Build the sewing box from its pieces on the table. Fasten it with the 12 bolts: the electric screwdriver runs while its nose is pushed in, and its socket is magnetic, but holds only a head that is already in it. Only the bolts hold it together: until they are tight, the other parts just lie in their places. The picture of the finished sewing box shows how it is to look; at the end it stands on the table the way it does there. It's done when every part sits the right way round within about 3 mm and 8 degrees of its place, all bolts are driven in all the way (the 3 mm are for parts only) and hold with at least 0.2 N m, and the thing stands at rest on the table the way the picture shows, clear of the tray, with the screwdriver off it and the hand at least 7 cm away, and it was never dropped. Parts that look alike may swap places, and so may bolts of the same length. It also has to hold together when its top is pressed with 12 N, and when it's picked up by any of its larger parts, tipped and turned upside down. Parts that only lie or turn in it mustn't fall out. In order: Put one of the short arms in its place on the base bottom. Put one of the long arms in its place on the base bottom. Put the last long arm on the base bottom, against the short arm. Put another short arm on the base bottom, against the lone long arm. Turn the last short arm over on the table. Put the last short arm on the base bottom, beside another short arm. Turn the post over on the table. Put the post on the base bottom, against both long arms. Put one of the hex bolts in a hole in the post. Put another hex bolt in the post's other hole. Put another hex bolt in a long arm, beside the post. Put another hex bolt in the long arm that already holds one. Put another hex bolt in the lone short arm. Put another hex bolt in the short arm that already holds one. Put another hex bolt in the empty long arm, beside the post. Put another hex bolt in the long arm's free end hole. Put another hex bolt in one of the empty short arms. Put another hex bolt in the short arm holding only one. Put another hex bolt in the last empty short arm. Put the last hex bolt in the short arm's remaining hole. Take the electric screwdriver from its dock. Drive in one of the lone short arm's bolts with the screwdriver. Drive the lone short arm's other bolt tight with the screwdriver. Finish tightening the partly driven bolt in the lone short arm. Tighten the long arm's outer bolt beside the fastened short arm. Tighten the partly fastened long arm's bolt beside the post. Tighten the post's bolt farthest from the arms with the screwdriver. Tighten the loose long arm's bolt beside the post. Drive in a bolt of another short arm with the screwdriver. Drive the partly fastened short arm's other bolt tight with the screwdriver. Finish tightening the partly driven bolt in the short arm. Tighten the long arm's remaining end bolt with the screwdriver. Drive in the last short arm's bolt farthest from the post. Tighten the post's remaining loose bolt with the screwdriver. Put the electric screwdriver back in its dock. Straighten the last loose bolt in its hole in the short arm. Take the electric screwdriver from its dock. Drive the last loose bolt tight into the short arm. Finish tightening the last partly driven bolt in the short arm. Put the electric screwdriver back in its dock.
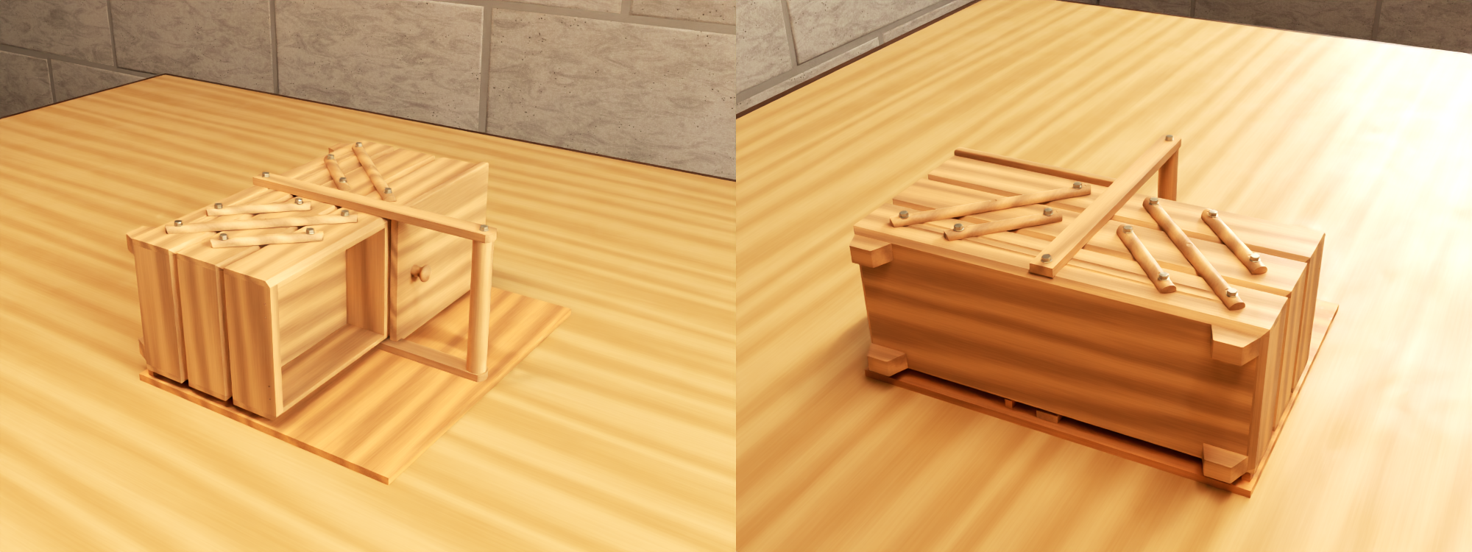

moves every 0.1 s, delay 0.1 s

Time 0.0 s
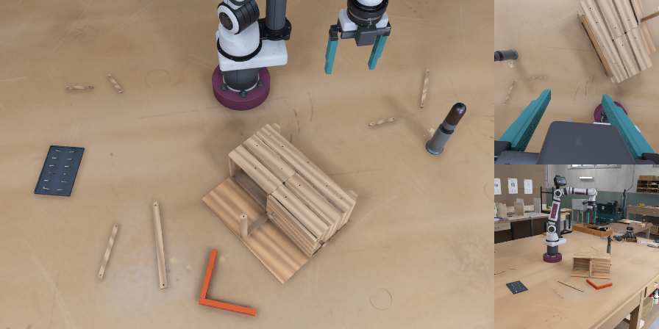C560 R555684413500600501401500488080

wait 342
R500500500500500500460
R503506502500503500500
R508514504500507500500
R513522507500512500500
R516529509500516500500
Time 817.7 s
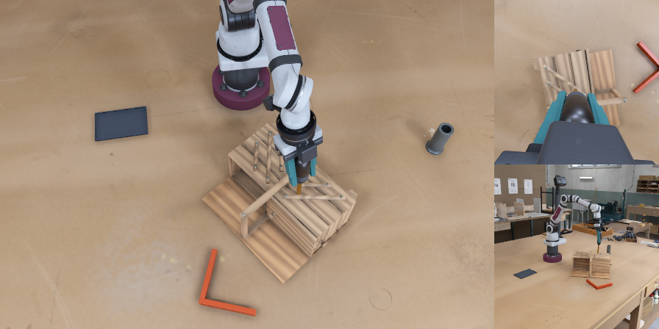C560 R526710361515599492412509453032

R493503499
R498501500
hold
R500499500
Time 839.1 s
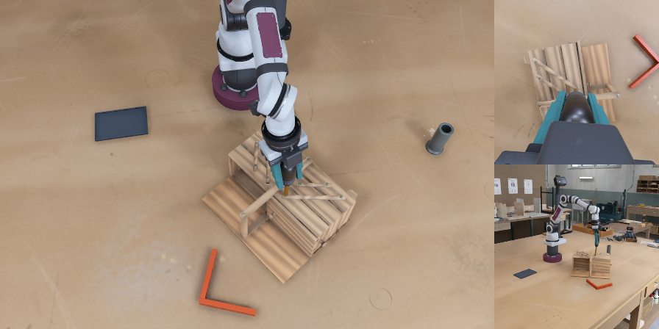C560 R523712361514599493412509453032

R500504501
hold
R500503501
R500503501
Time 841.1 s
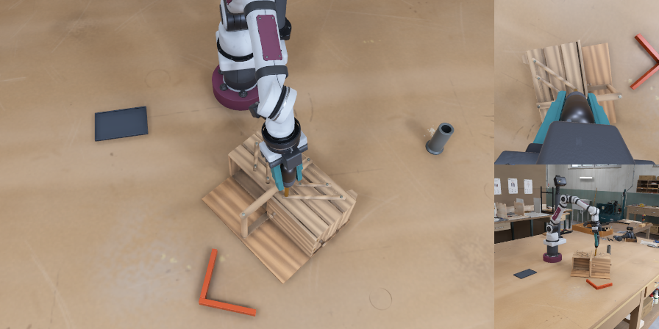C560 R523714362514599493412509453032

hold
R500504500
hold
R500504501
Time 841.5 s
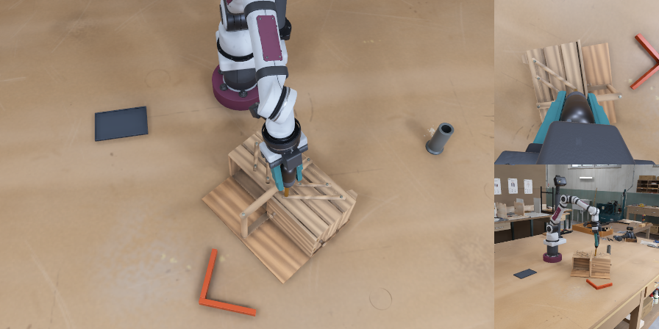C560 R523714362514599493412509453032

hold
hold
hold
hold
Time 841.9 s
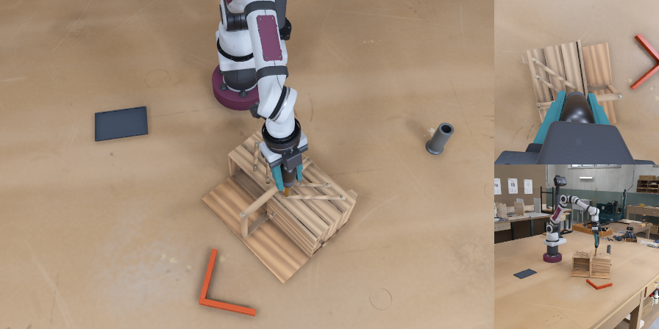C560 R523714362514599493412509453032

hold
hold
hold
hold
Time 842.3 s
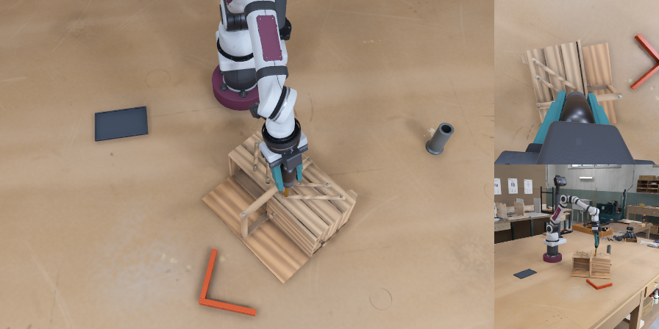C560 R523714362514599493412509453032

R500503501500500500500
R500504502498500501500
R501505504496500501500
R502505504495500502500
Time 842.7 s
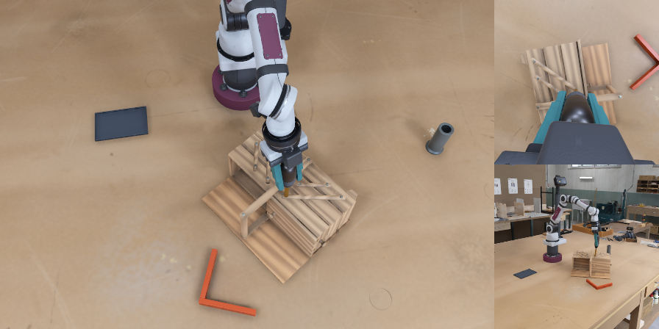C560 R523715363514598489412507453032

R502505504495500502500
R502505504496500502500
R502506504496500502500
hold
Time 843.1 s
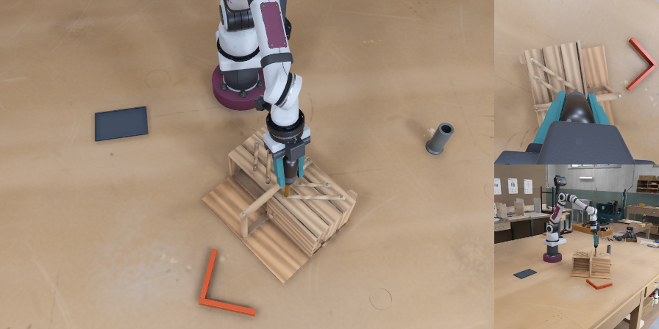C560 R524715364510598482412501453032

hold
hold
hold
hold
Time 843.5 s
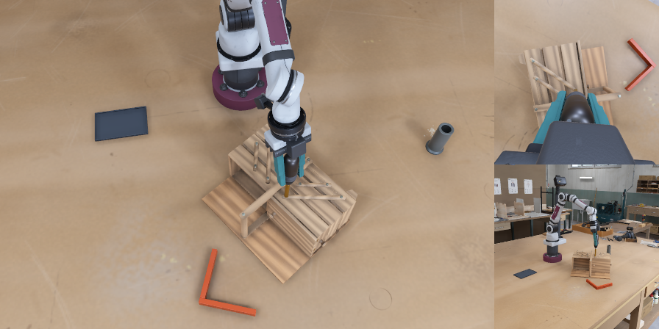C560 R524715364510598482412500453032

hold
hold
hold
R500506500
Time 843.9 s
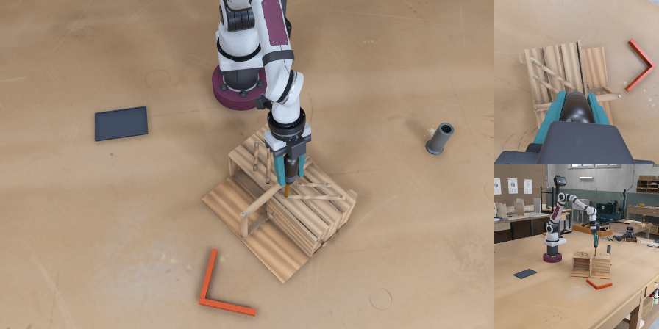C560 R524715364510598482412500452032

hold
hold
hold
hold
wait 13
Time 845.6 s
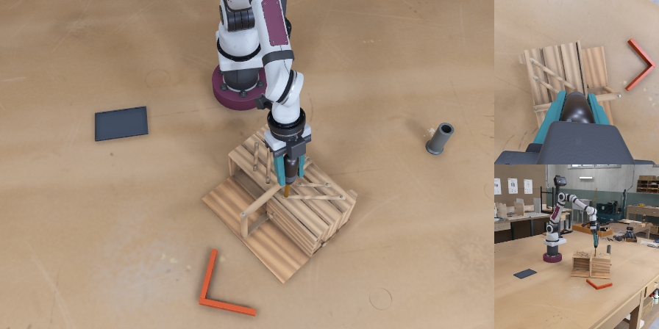C560 R524715364510598482412500453032

hold
hold
hold
hold
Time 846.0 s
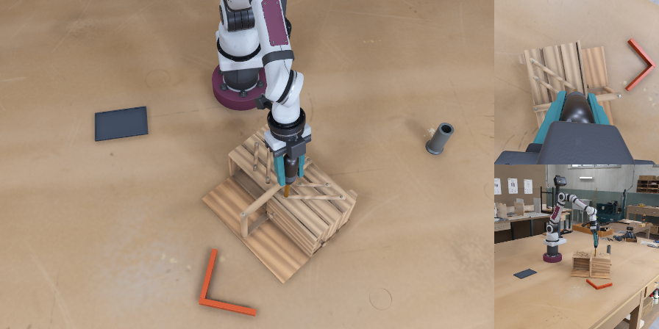C560 R524715364510598482412500453032

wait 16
R500496501
R500480500
R495478498
R486487493
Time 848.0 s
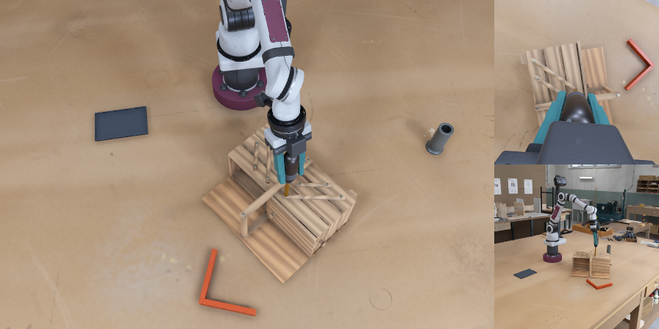C560 R524710364510598482412500453032

R476497488
R467499484
R463499483
R462500482
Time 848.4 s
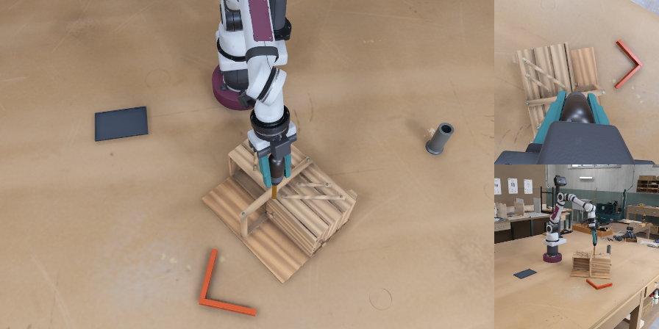C560 R515708360511598482412501453032

R468501485
R477504489
R487504493
R495502497
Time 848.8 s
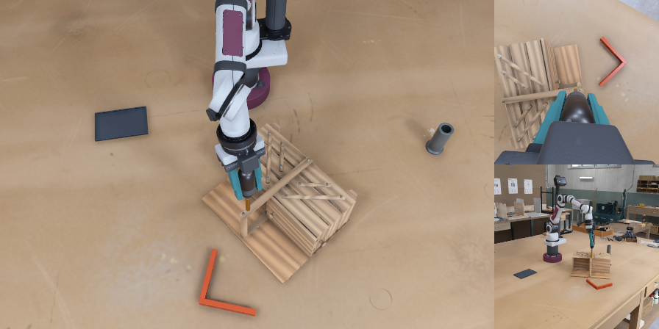C560 R501709353511598482412501453032

R499500500
hold
hold
hold
hold
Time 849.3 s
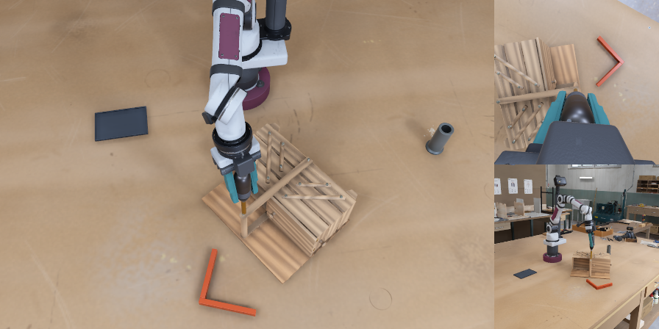C560 R500710353510598482412500453032

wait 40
R500500500
R499501500
R499502500
hold
hold
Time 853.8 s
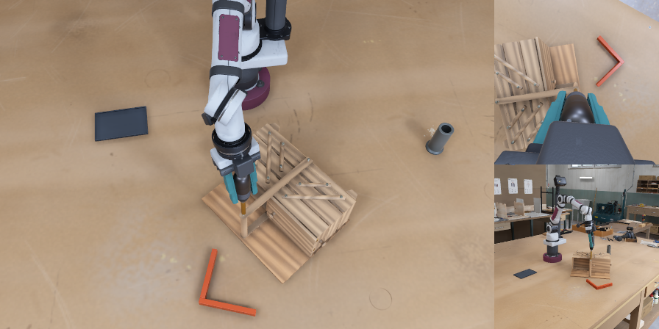C560 R500711352510598482412500453032

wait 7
R500500500
R500502500
R500504500
R500504500
R500505500
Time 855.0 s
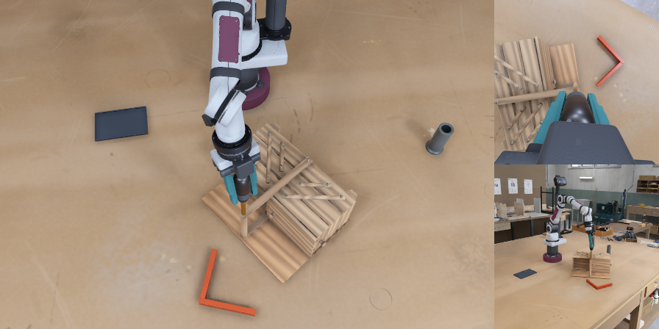C560 R500712352510598482412500453032

R500505500
hold
hold
R500503500
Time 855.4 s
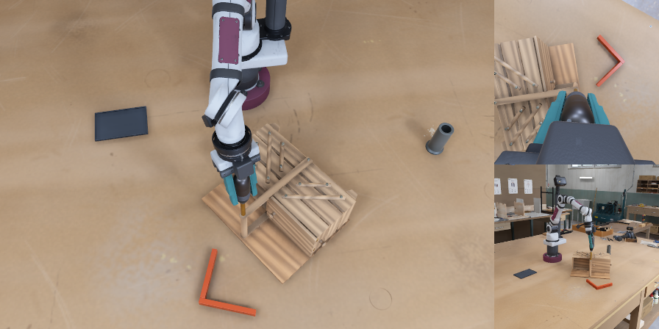C560 R500712352510598482412500453032

R500504500
hold
R500504501
hold
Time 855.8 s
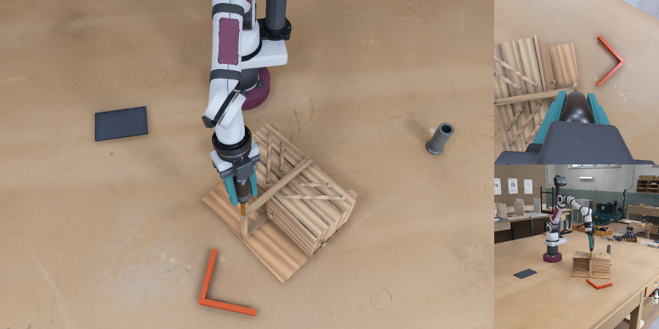C560 R500713352510598482412500453032

R500504500
hold
R500504500
hold
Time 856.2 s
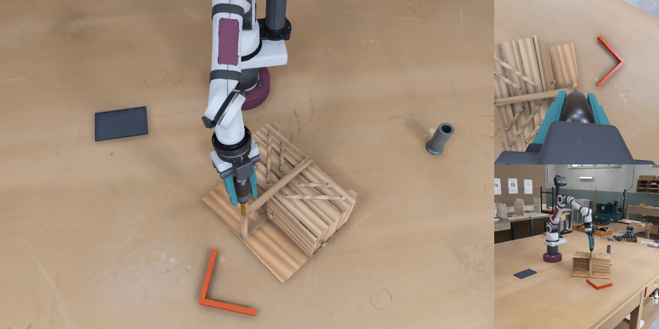C560 R500713352510598482412501453032

R500504500
hold
R500505500
hold
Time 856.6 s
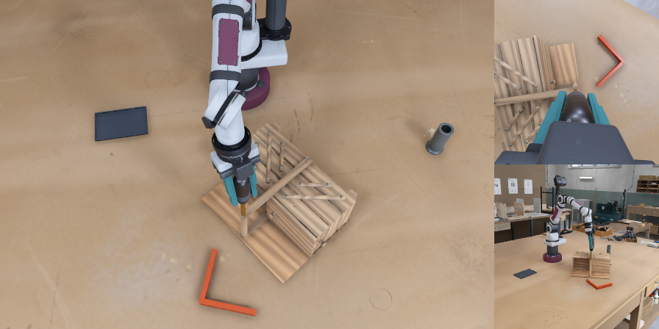C560 R500713352510598482412501453032

hold
hold
hold
hold
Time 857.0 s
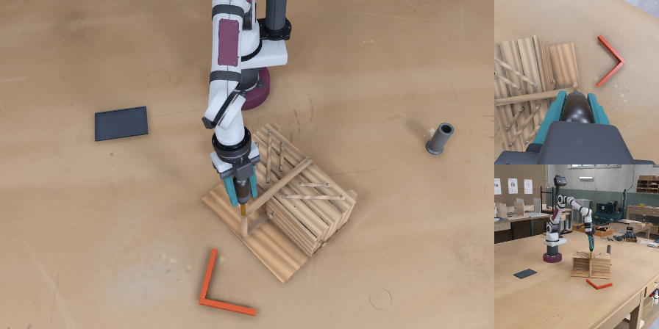C560 R500714352510598482412501453032

R500504501
hold
R500504500
hold
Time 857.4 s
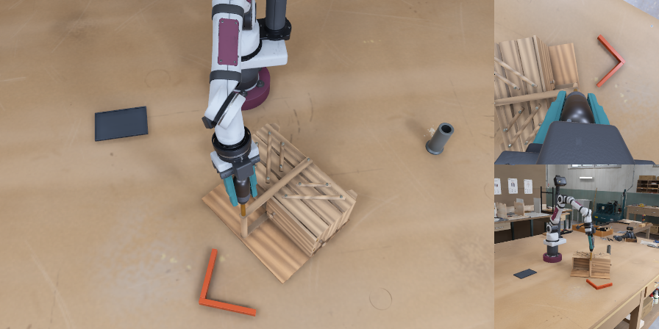C560 R500714353510598481412500453032

hold
hold
hold
hold
